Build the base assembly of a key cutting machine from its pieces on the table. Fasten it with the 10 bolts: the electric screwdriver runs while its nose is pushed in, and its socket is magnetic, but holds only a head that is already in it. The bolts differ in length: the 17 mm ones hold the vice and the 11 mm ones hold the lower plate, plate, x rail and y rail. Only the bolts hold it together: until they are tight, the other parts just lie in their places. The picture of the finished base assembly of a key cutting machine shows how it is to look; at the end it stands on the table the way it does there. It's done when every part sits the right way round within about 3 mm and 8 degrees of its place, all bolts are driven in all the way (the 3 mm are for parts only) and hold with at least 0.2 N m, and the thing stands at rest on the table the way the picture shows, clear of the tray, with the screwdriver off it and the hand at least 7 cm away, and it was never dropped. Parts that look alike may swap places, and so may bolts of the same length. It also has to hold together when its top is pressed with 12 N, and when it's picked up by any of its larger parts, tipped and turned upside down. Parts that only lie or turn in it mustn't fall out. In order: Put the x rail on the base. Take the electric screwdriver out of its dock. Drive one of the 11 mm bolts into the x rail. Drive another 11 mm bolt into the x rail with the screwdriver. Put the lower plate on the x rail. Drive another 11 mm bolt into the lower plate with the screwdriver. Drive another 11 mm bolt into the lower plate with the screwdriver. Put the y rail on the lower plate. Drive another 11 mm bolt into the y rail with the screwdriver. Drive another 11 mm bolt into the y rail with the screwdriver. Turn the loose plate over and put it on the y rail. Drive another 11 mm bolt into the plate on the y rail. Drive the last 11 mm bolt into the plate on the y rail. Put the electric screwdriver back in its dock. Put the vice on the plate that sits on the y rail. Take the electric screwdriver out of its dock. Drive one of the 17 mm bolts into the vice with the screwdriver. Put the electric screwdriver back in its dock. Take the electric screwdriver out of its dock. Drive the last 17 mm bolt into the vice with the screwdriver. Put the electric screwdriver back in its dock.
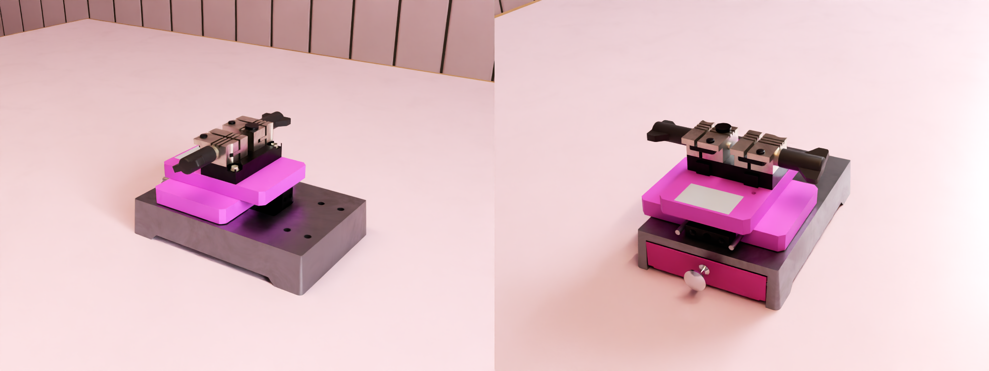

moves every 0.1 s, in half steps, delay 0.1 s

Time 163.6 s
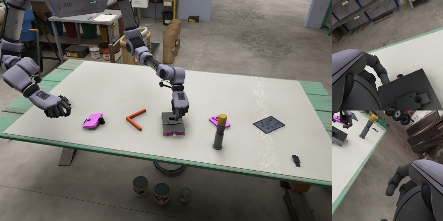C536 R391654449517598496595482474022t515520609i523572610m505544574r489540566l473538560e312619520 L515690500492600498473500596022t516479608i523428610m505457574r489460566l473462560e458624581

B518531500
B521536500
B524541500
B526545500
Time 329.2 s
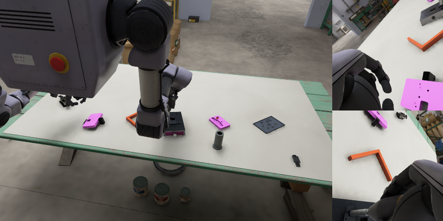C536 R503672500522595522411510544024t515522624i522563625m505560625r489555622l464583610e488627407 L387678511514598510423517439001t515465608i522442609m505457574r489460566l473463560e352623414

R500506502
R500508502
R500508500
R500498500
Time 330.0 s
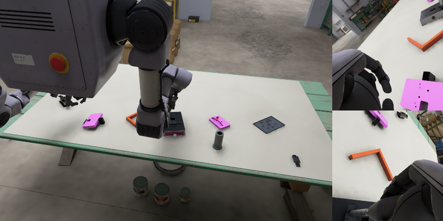C536 R503673501522595522411510544024t515522624i522563625m505560625r489555622l464583610e488627408 L387678511514598510423517439001t515465608i522442609m505457574r489460566l473463560e352623414

hold
R500498500
hold
R500500500
R500504500500500502500
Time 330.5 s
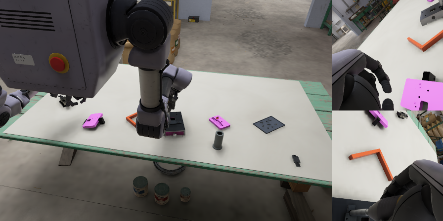C536 R503673501522595522411510544024t515522624i522563625m505560625r489555622l464583610e488627407 L387678511514598510423517439001t515465608i522442609m505457574r489460566l473463560e352623414

R500508500
R498510499
hold
hold
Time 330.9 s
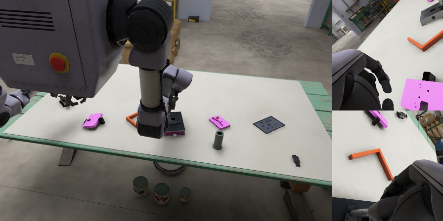C536 R503674501521595522411509544024t515522624i522563625m505560625r489555622l464583610e489627407 L387678511514598510423517439001t515465608i522442609m505457574r489460566l473463560e352623414

R498506499
R498508499500502500500
hold
hold
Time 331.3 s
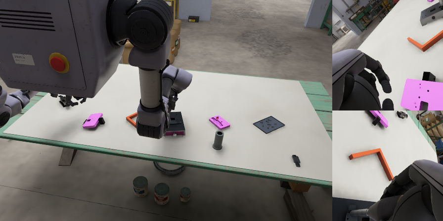C536 R503674501522595522411510545024t515522624i522563625m505560625r489555622l464583610e488627407 L387678511514598510423517439001t515465608i522442609m505457574r489460566l473463560e352623414

R500508498
hold
hold
hold
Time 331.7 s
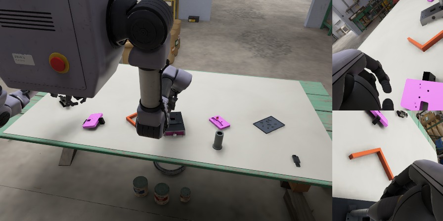C536 R503674501522595522411510545024t515522624i522563625m505560625r489555622l464583610e488627407 L387678511514598510423517439001t515465608i522442609m505457574r489460566l473463560e352623414

R500508498500502502500
hold
R498508499
R498508499
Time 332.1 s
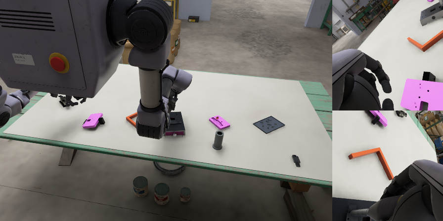C536 R504675501521595522412509546024t515522624i522563625m505560625r489555622l464583610e489627407 L387678511514598510423517439001t515465608i522442609m505457574r489460566l473463560e352623414

hold
hold
hold
hold
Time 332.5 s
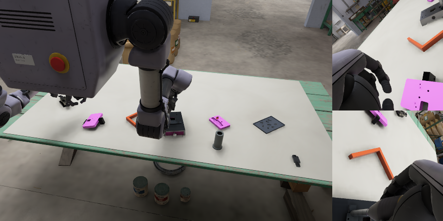C536 R503675501521595522412509546024t515522624i522563625m505560625r489555622l464583610e488627407 L387678511514598510423517439001t515465608i522442609m505457574r489460566l473463560e352623414

hold
hold
hold
hold
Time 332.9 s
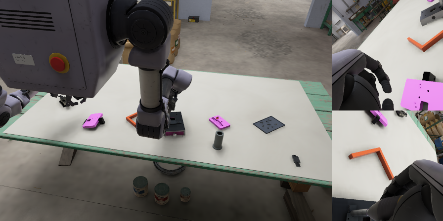C536 R503675501521595522412509546024t515522624i522563625m505560625r489555622l464583610e488627407 L387678511514598510423517439001t515465608i522442609m505457574r489460566l473463560e352623414

R500508498
R500510498500502500500
R499508496
R499508496
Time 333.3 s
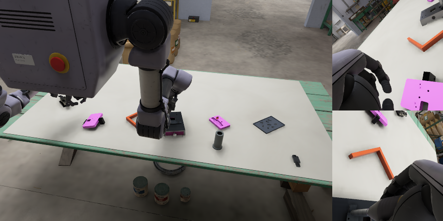C536 R504675501522595522412509546024t515522624i522563625m505560625r489555622l464583610e488627407 L387678511514598510423517439001t515465608i522442609m505457574r489460566l473463560e352623414

hold
hold
hold
R500510498
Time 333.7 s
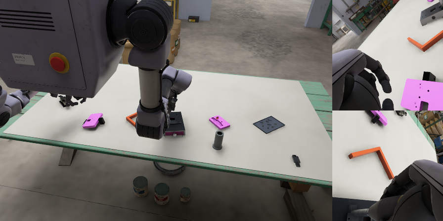C536 R504675500522595522412509547024t515522624i522563625m505560625r489555622l464583610e488627407 L387678511514598510423517439001t515465608i522442609m505457574r489460566l473463560e352623414

R500510498500502500500
hold
hold
hold
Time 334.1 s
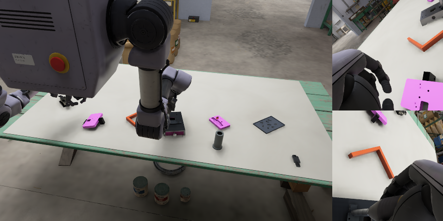C536 R504675500522595522412509547024t515522624i522563625m505560625r489555622l464583610e488627406 L387678511514598510423517439001t515465608i522442609m505457574r489460566l473463560e352623414

hold
R500498500500500500500t511538485
R500498500
Rt509539485
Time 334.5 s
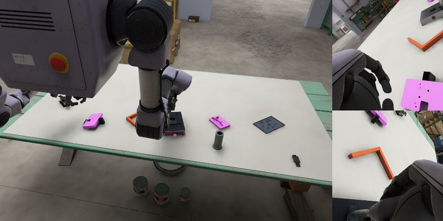C536 R503675501522595522412509547024t513522624i522562625m505560625r489555622l464583610e488627407 L387678511514598510423517439001t515465608i522442609m505457574r489460566l473463560e352623414

hold
hold
hold
hold
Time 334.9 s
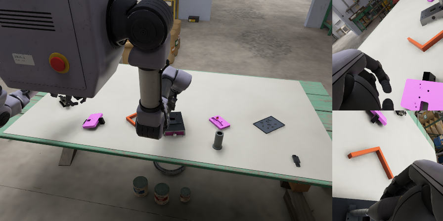C536 R504675501522595522412509547024t515522624i522562625m505560625r489555622l464583610e488627407 L387678511514598510423517439001t515465608i522442609m505457574r489460566l473463560e352623414

Ri498475489m500491496
R498502499t506531490i498479491m500493497
R498500499t506523494i499483493m500495498
R498498499t505515497i499487496m499497499l500501500
R500502498t503511498i499490497m500498499
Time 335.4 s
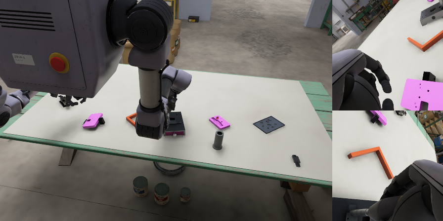C536 R504674501522595522412510547025t515521624i522563625m505560625r489555622l464583610e488627407 L387678511514598510423517439001t515465608i522442609m505457574r489460566l473463560e352623414

Rt501505499i500495499m500499500
Rt499501500i500499500m500500499l500499500
Rt499501500i500501500m500501500r500501500l500499500
Rt500501500l500501500
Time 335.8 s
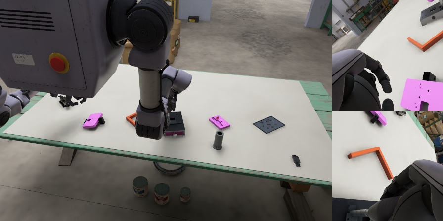C536 R503675501522595522412509547028t515519624i522564626m505561625r489555622l464584610e488627407 L387678511514598510423517439001t515465608i522442609m505457574r489460566l473463560e352623414

Rt501500500i500501500m500501500r500502500
Rt501499500i500502500m500502500r500503500l500500501
Rt501496500i501507500m500507500r499507500l499502500
Rt500495500i501509500m500512500r499512500l498507498
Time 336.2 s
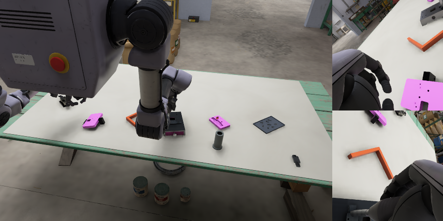C536 R503675500522595522412509547031t515518625i522566626m505563625r488558622l464585610e488627406 L387678511514598510423517439001t515465608i522442609m505457574r489460566l473463560e352623414

Rt500498500r499512500l498508497
Rt500502500r499510500l499505498
Rt500504500r499507500l500501500
Rt500504500
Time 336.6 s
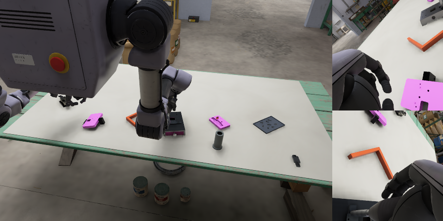C536 R503675500522595522412509547043t515516625i523574626m505574625r487571622l463590609e488627406 L387678511514598510423517439001t515465608i522442609m505457574r489460566l473463560e352623414

R500500500l500501500
R500498500t500502500l500499500
R500496500498500499500l500498501
R502494500495502497500t500502500l500498501
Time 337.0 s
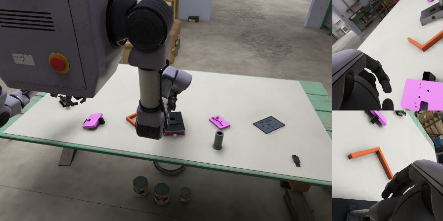C536 R504674500522595522412509547041t515518625i523574626m505574625r487574622l463589609e488627406 L387678511514598510423517439001t515465608i522442609m505457574r489460566l473463560e352623414

R502494500493502497500
R501496498493500497500l500501500
Rl500500499
Rl500498500
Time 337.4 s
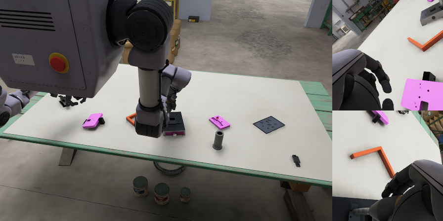C536 R504673500524596517413513547039t515520625i523574626m505574625r487574622l463588609e487627408 L387678511514598510423517439001t515465608i522442609m505457574r489460566l473463560e352623414

Ri500498500m500499500r500499500l500499500
Rt500504500i500495500m500496500r500495500l501497500
Rt500505500i499494500m500495500l501495500
Ri499494500m500495500r500494500l501495500
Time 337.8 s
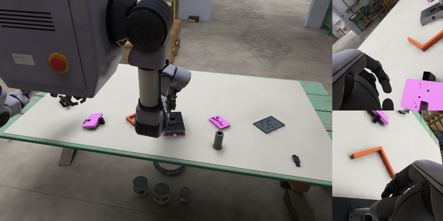C536 R504673500524596517413513547035t515521625i523571626m505572625r487572622l464585609e487627408 L387678511514598510423517439001t515465608i522442609m505457574r489460566l473463560e352623414

Rt500500499i500499500m500495500r500494500l501495500
Rm500495500r501494500l501495500
Rt500501500i500497500m500499500r500494500l501495500
Rt500505499i500496499l501493500
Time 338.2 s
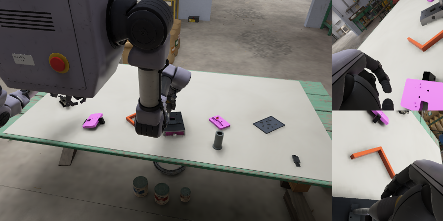C536 R504673500524596517413513547032t515521624i522569626m505567626r488564622l465578609e487627408 L387678511514598510423517439001t515465608i522442609m505457574r489460566l473463560e352623414

R501504498l502492500
R500506498t500505499l502490500
R500506498l502490500
Rt501503500m500499499
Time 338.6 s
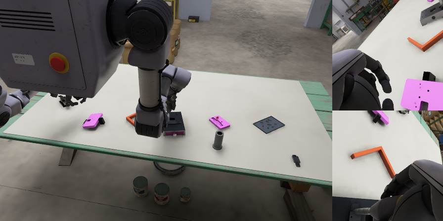C536 R504674500524596517413513547031t515522624i522568625m505568626r488561622l468568609e487627408 L387678511514598510423517439001t515465608i522442609m505457574r489460566l473463560e352623414

hold
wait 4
Rt501508499i500495499m500499500
Rt502521495i499489498m500495499
Rt504535487i498481494m500491497
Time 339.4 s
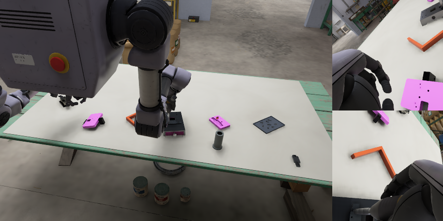C536 R504674500524596517413513547030t515523624i522568625m505568625r488561622l469563609e487627408 L387678511514598510423517439001t515465608i522442609m505457574r489460566l473463560e352623414

Rt505541483i498477492m500489496
hold
Ri498476491m500488496r500499500l500499500
hold
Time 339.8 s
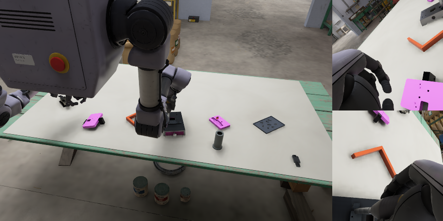C536 R504674499524596517413513547026t514526624i522567625m505567625r488561622l469563609e487627408 L387678511514598510423517439001t515465608i522442609m505457574r489460566l473463560e352623414

hold
Rt507540482l500499500
hold
R500498500500496500500
R500494500500492500500m500488495
R500492502500492500500t507539483
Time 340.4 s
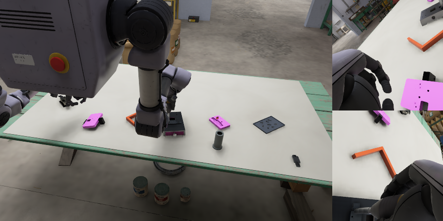C536 R504674499524595518412514545026t514526624i522567626m505567625r488560622l469561609e487627408 L387678511514598510423517439001t515465608i522442609m505457574r489460566l473463560e352623414

R500488502i498475491
R500488502500496500500
R500488500
R500490500500504502500
